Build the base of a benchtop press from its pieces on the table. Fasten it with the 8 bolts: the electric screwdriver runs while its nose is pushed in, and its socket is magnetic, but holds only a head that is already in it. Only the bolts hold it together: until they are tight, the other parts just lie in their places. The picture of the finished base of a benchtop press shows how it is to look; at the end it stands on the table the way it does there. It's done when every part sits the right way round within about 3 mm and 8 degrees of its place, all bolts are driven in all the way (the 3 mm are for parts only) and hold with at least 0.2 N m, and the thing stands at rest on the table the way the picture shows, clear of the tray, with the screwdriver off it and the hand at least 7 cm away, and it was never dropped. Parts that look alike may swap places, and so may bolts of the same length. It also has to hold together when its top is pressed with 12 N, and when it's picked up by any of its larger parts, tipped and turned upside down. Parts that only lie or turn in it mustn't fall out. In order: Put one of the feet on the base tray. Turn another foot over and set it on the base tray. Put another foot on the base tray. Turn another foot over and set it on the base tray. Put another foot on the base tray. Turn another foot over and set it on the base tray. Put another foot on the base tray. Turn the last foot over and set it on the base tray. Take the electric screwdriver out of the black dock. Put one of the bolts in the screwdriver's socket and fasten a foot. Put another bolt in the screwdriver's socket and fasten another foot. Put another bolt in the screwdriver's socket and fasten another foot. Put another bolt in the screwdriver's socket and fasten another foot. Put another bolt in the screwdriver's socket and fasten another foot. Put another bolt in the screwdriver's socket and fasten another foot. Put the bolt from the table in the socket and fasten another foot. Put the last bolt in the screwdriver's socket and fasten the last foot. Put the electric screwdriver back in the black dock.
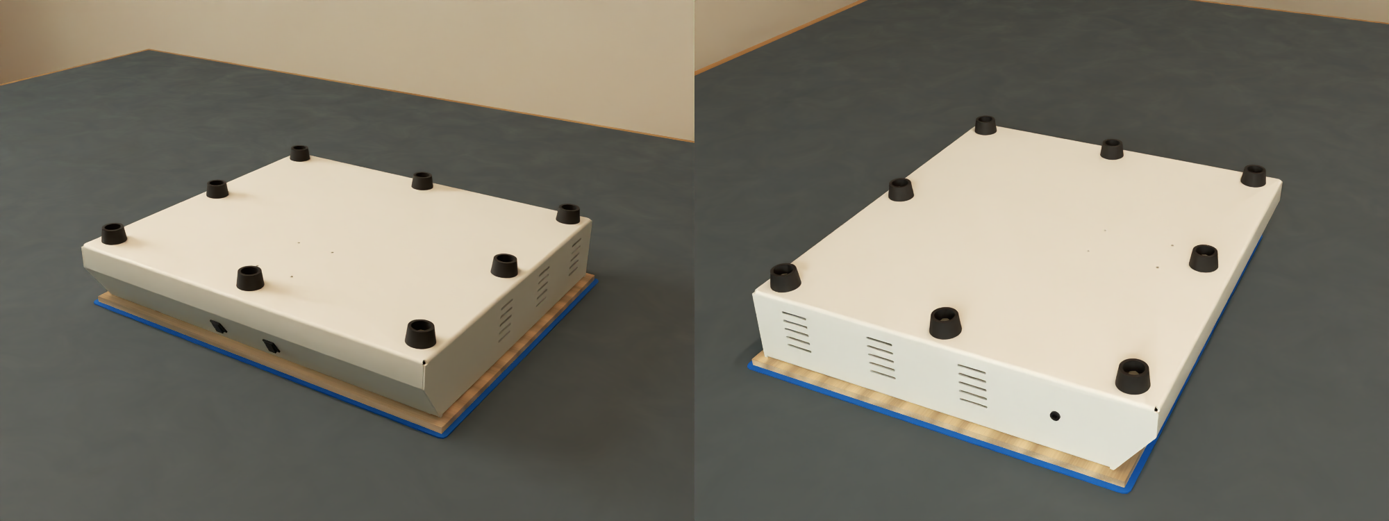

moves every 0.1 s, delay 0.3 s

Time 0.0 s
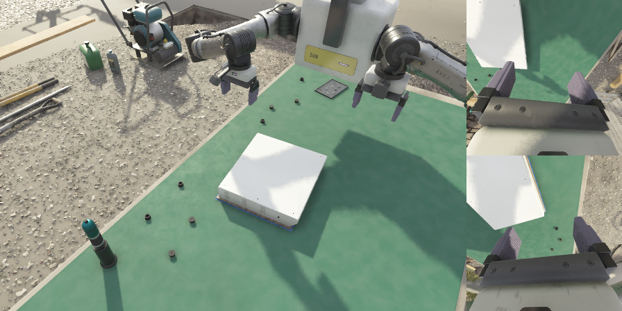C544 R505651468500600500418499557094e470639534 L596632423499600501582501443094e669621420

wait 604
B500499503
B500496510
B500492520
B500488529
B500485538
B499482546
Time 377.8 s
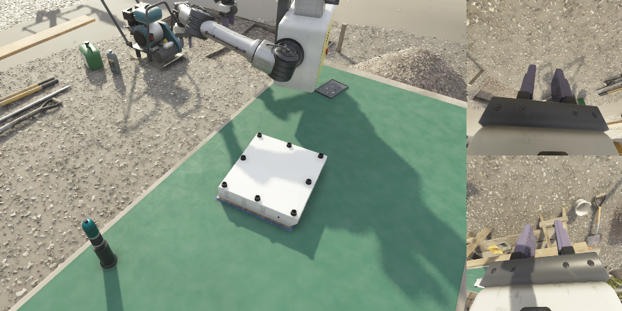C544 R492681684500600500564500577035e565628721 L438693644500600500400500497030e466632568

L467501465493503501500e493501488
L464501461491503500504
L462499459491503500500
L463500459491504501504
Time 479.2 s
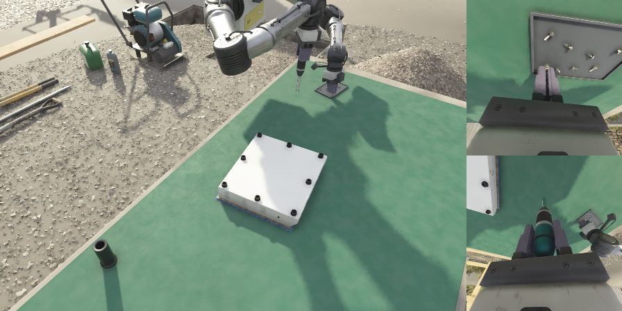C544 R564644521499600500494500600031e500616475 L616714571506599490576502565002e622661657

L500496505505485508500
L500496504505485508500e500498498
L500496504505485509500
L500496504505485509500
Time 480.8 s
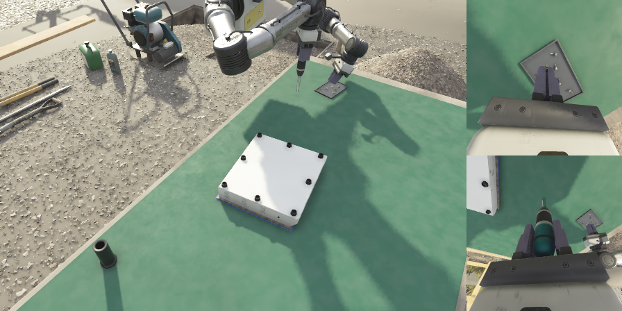C544 R564644521499600500494500600031e500616474 L615705578457590491491506599002e620666662

R509499509500503500500 L501496502497484509500
R514499514500504500500 L501495502497484509500
R517499517500504500500 L501495502497485509500
R520500521500505500500 L501494501496485509500e496506517
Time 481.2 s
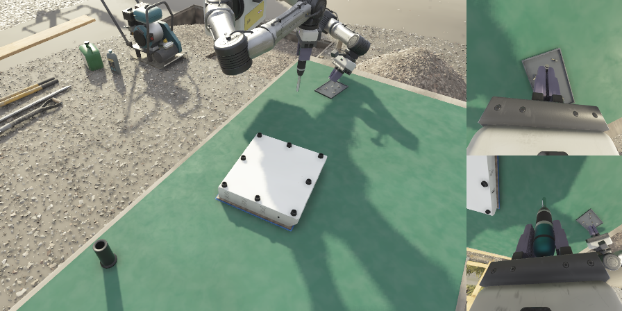C544 R565644522499600500495500600031e501616475 L615702578448582477468506594002e618670667

R523500523500506500500 L501494501496485509500
R525500526500507499500 L502495502495485508500
R526499527500507499500 L502495501494484507500
R526499527500507500500 L502495501494484507500
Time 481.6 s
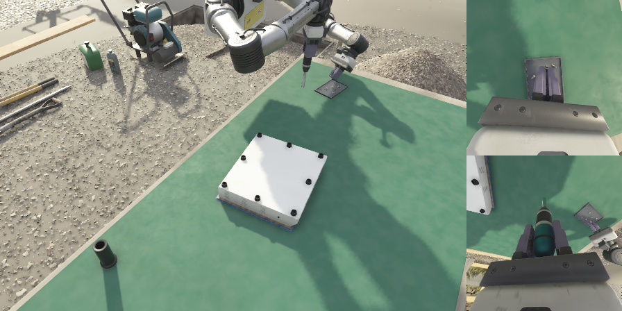C544 R572644530499600500501500600031e513615477 L615700579445573460445505584002e616673675

R527500527500507500500e535495517 L502495501493485507500
R527500528500507500500 L502495501492485506500
R527500528500507500500 L502494502492484506500
R526500528500507499500 L503494502492484505500
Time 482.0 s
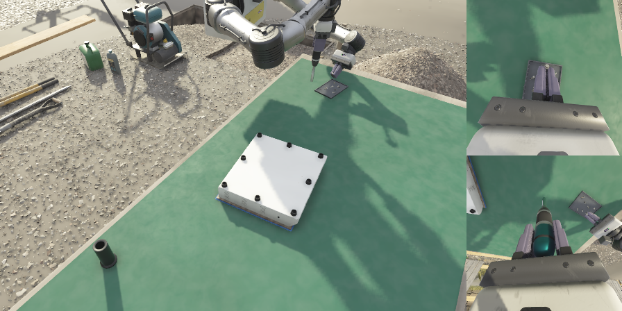C544 R583644542499600500512500599031e529615483 L616698580449563441427504568002e612677683

R526500527500507499500 L503495502492485505500
R526500527500507500500 L503495502492485505500
R527500527500507500500e527495525 L503495501492485505500
R527499527500507500500 L503495501493487504500e489508513
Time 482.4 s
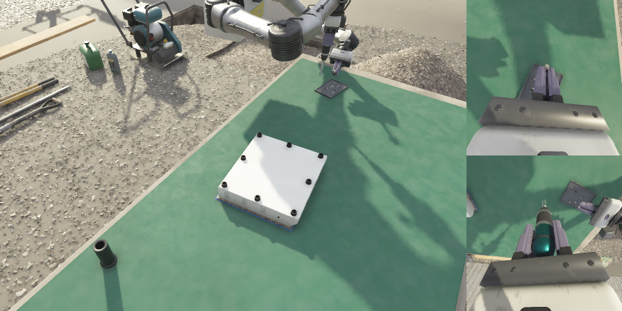C544 R594645554500600500523500597031e543613493 L617695580460551424412504548002e607682691

R525499526500507500500 L502496501494490503500
R524499525500507499500 L503496501496492502500
R522500522500506499500 L501499501497495502500
R518499519500505499500
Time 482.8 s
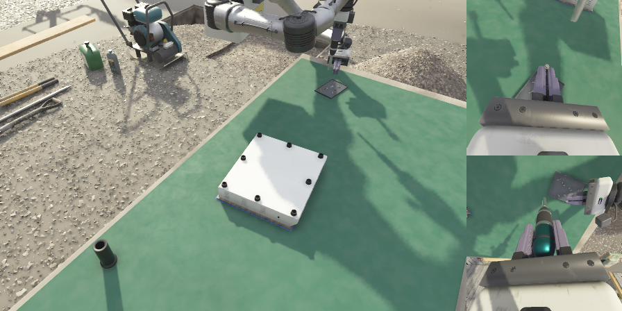C544 R606645566499600500533500594031e556612504 L618693581475539411404502528002e601686697

R514499515500504500500 L500500500500499501500
R511500511500503500500
R508500507
R504499504
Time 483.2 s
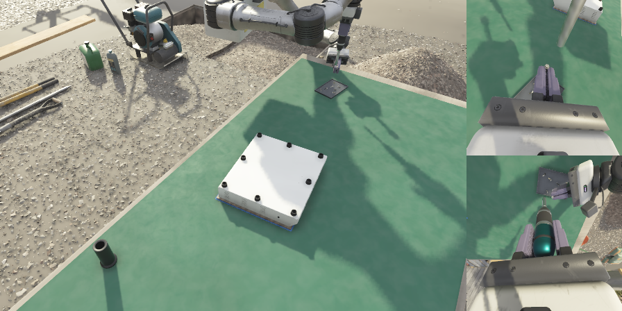C544 R615645577500600500542500591031e564611515 L619692581481534408402500520002e598687700

hold
hold
hold
hold
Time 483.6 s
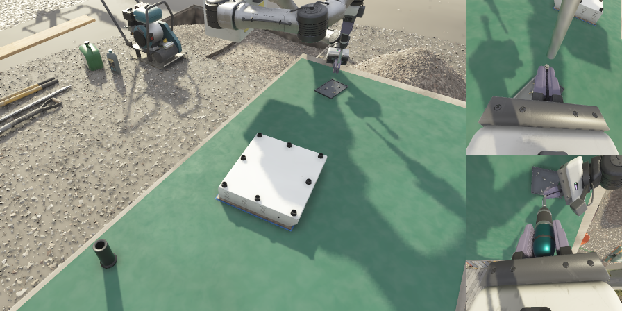C544 R619645580500600500544500590031e567611519 L619692581482534408402500519002e598687700

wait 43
R500500500
R500503501
R501507501
R501507501
R500505501
R500503500
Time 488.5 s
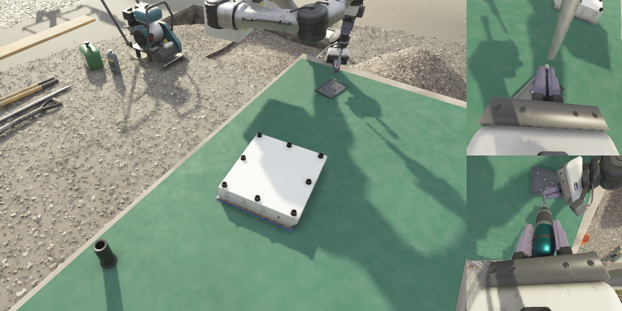C544 R619646580500600500544500590031e567611519 L619692581482534408402500519002e599687700

R500503500
R500503500
R500502500
R500501500
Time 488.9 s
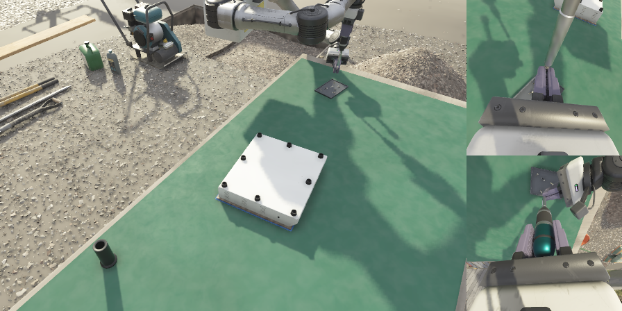C544 R619649581500600500544500590031e567613519 L619692581482534408402500519002e599687700

R501501500
R501501500
R500501500500501500500
R500500500500505500500
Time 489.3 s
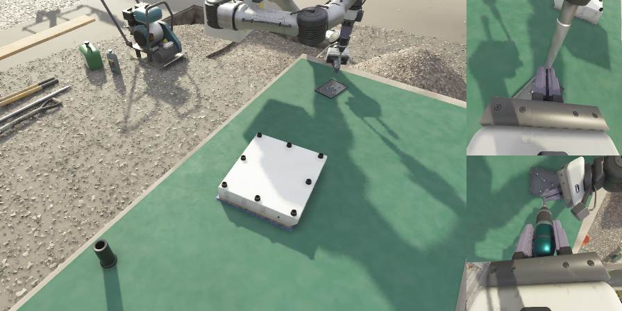C544 R619650581500600500544500590031e567614519 L619692581482534408402500519002e598687700

R500500500501510500500
R500500501500515500500
R500500501500518500500
R500500501501519500500e499497499
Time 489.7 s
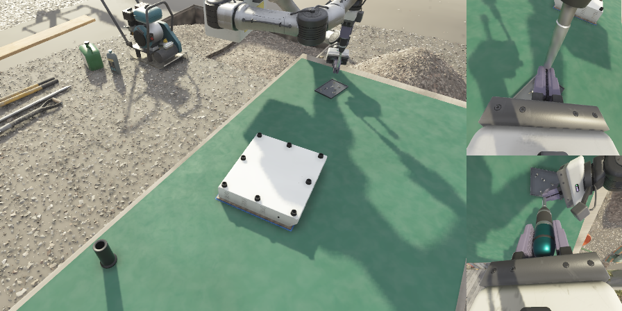C544 R619650581500600500547500588031e567614519 L619692581482534408402500519002e599687700

R500500500501519500500
R500499500501519500500
R500499500501519500500
R500499501500519500500
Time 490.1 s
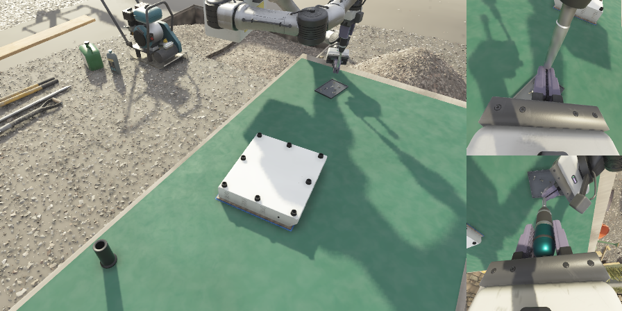C544 R619651581500600500568500573031e567613519 L619692582482534408402500519002e599687700

R500499501500519500500
R500499500501519500500
R500499500501519500500
R500499500501519500500
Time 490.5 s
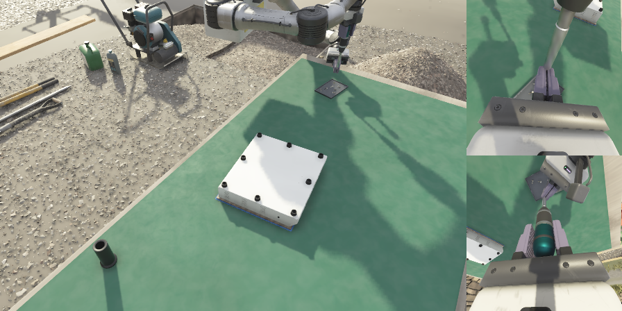C544 R619651581500600500586500550031e567613519 L619692581482534408402500519001e599687700

R500499501501518500500
R500499501501518500500
R500499500500519500500e500496500
R500499500501519500500
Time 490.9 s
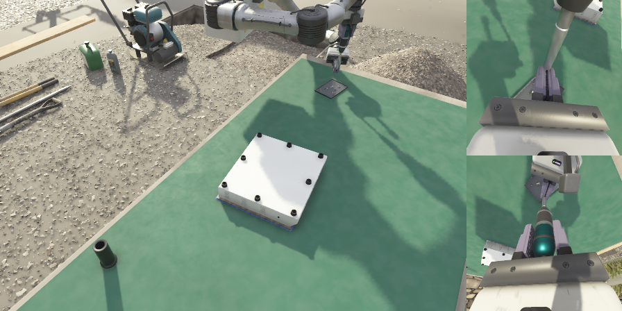C544 R619651581500600500597500523031e567613519 L619692581482534408402500519002e599687700

R501499500501519500500
R501499501500519500500
R500498501500517500500
R500499500501505500500
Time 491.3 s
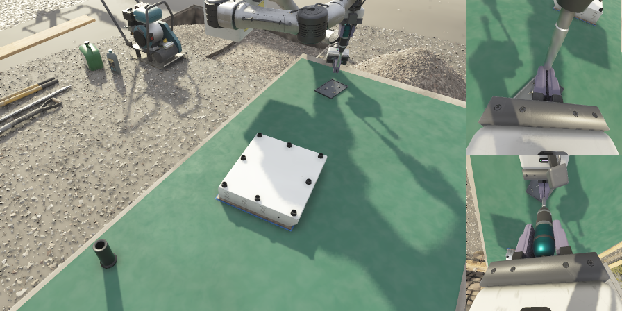C544 R619651581501600500600499494031e567612519 L619692582482534408402500519002e598687700

R500499500501494500500
R500499500501493500500
hold
hold
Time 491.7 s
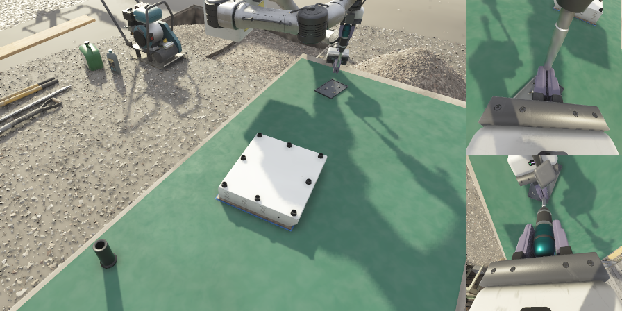C544 R619651581500600500597499474031e567612519 L619692582482534408402500519001e598687700

hold
hold
hold
hold
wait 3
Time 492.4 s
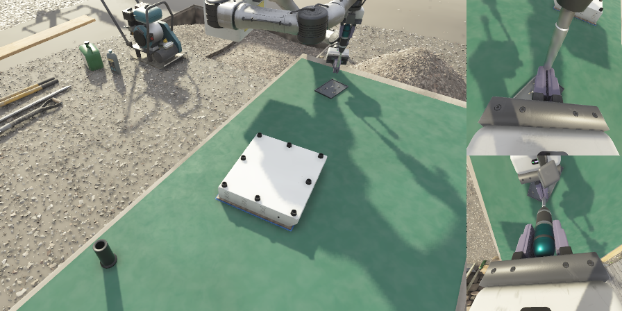C544 R619651581501600500598499480031e567613519 L619692582482534408402500519001e598687700

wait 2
R500500500500502500500
R500500500500505500500
R500501500501502500500
R500501500501496500500
hold
R500500501500502500500 L501499499499500500514
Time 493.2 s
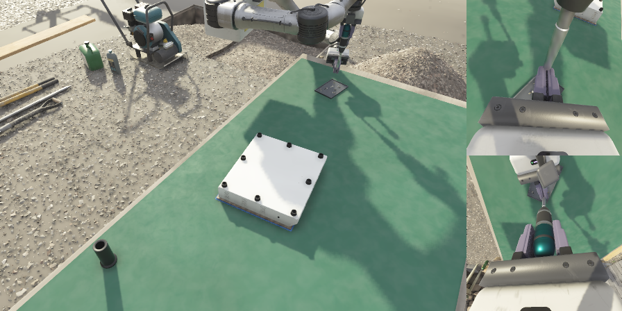C544 R619651581501600500597499477031e567613519 L619692581482534408402500519001e598687700

R500500501500504500500 L501499499499500500513
L500499500500500500500
hold
L500500500
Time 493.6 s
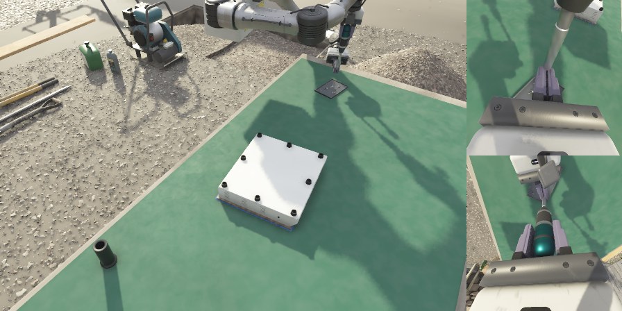C544 R619651581501600499598499478031e567613519 L619692581482534408402500519001e598687700

hold
hold
R500497500
R500493500
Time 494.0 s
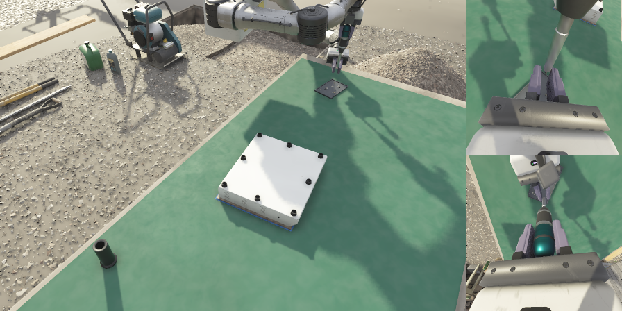C544 R619651582500600500597499477031e567613519 L619692581482534408402500519014e598687700

R500489500e499490501
R500486500
R501486499
R501488500
R500492500
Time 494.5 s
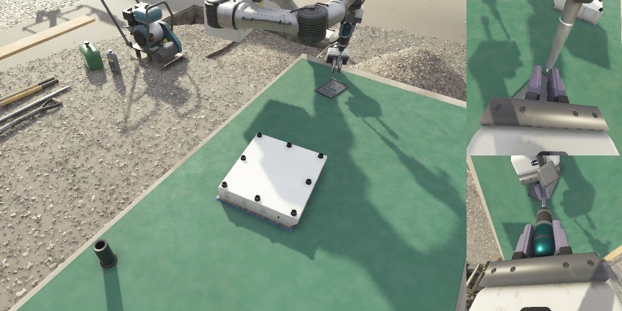C544 R619649582500600500597500477031e567611519 L619692581482534408402500519014e598687699

R500495500
hold
R500499500
hold
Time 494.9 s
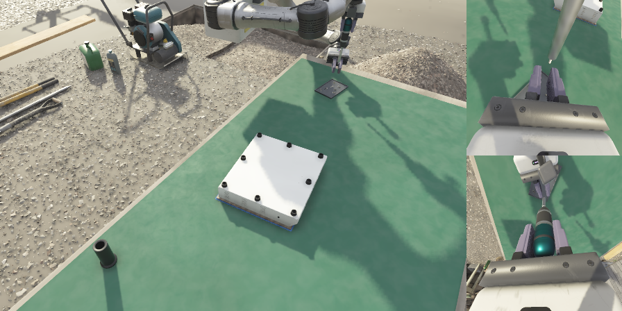C544 R619644582501600500597499477031e567608520 L619692581482534408402500519014e599688700

hold
R500499500
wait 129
R499498498500501500500 L501500502
R497495492500503500500 L502500508
R494494483500505500500 L503501513501501499503
R490498472500508500500 L504502515503502498500
R486502463500510500500 L503503512506504498500
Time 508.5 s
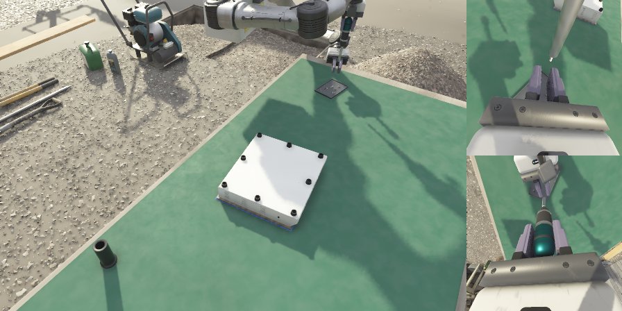C544 R618644581501600500597499476031e566608519 L619692582482534408402500519014e599688700

R484503456500512500500 L502505505509506497500
R482503452500514500500e469502466 L502506500511507496494
R482504451500514501500 L501506498511508496500
R482505451500514501500 L501507498512508496493
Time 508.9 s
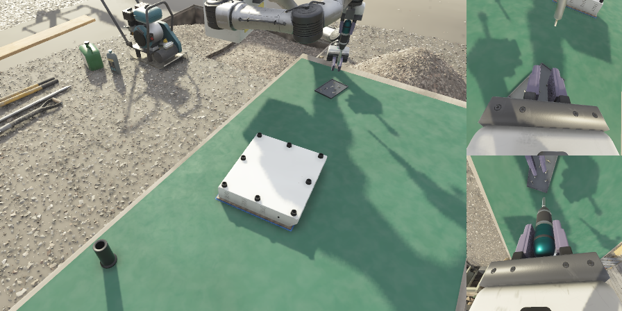C544 R614643570501600500594499466031e560609510 L620693588479539410403501523017e599685704

R482504452500514500500 L501507498512508495500
R482503452500513500500e464502474 L502506499511508495500
R482504451500513500500 L502507499511508494500
R482505452500514500500 L501507498511508494500
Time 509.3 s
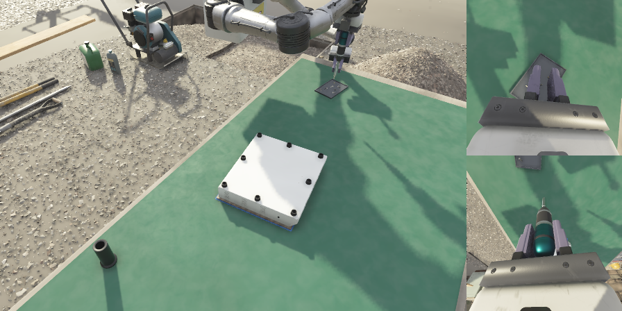C544 R607645549500600500584500446031e546611495 L621696587472555421406502534012e606681700

R482505452500514500500 L501507498511508494500
R483503452500514500500e466501485 L502505499511508493500
R483503452500514500500 L503505499511508493503
R483504452500513500500 L502506499510508493500
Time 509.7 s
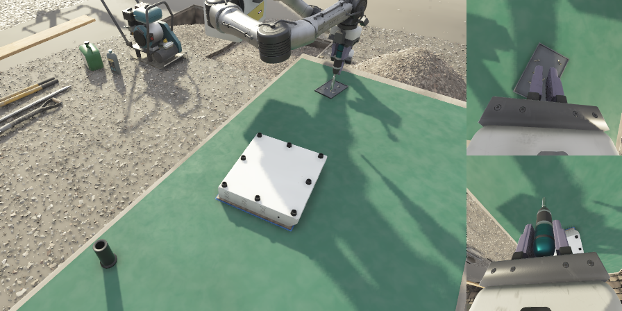C544 R599647527501600500571500430031e530613485 L622699587469569435411502545010e611676694

R482504452500513501500 L502506499510508492500
R482504453499514501500 L503506499510508492500
R482504452499514500500e473501494 L503505498510508492503
R482505452500514500500 L503505498510508492496e506489484
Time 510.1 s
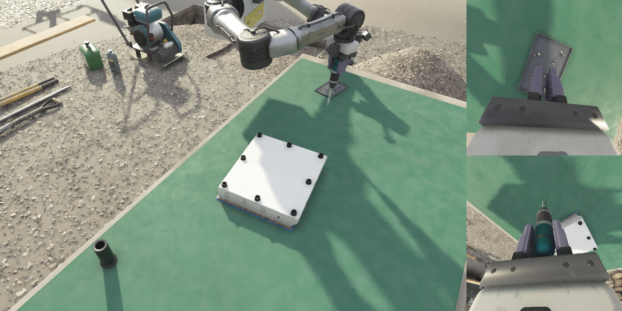C544 R592649506501600500555500417031e516614478 L622702586470582451418503556010e615673687

R482504451500514500500 L502505498509508491500
R482504451500514500500 L503505498509508491500
R482505451500514500500 L503507499509507491505
R482504452499514500500 L504505499508507491500
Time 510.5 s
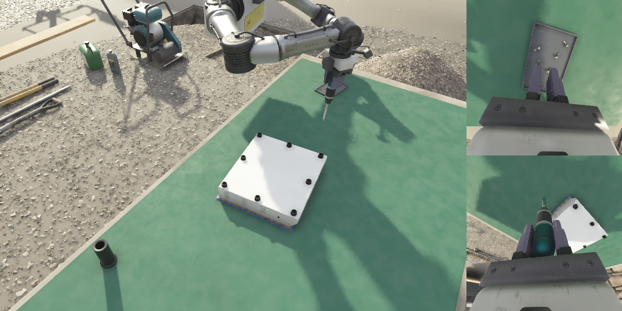C544 R584652485500600500536500407031e504615475 L623704586475591468425503567013e619669680

R482504452499514500500 L504505498508508491500
R483503453500513500500 L504504498508508490500
R483503452500513500500 L504504498508508490500
R483504453499514500500 L504504498508508490500
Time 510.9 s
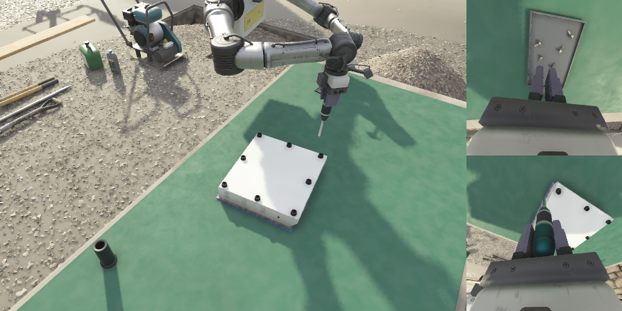C544 R577654463500600500515500401031e497616474 L625707585485597483434503575008e621666674

R483504453499514500500 L503504499507507490500
R484504456500513500500 L503504499506507491500
R487504462500511500500e510498501 L503503498505506493500
R491506472499508500500 L502502498504505495500
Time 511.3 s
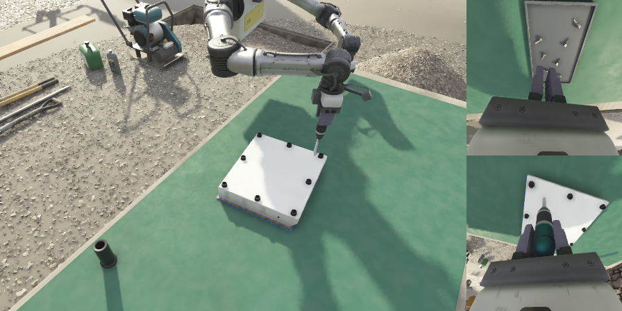C544 R569656442500600500495500400031e495618474 L627709585499600497444502583008e622663668

R495510484499504500500 L502502499502503496500
R499511494 L501502500502502497500
hold
R501500500
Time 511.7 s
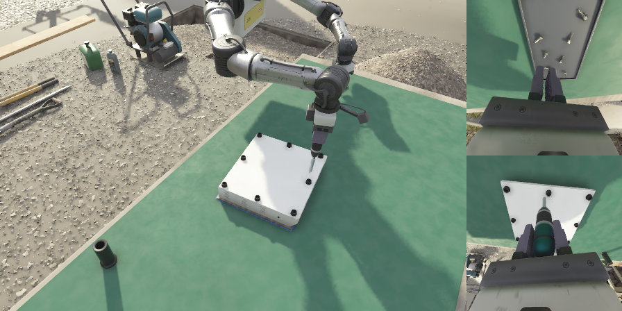C544 R563658425500600500478500403031e499618474 L628710584510599504453501588008e622660663

hold
hold
hold
L500500500
